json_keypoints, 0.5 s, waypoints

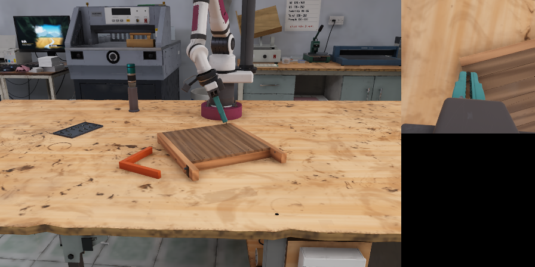R 234 3 55, -2 37 -93, 99 10 2, 6. Camera 1349 -32 384, -94 -4 -33, -4 100 -1
{"arm": {"points": [236.0, -41.5, 166.2, 220.5, 1.8, 54.6, 246.6, 4.4, 55.1]}}

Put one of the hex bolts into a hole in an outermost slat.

{"arm": {"points": [235.6, -40.2, 162.7, 220.7, 3.5, 51.2, 245.6, 5.9, 51.6]}}
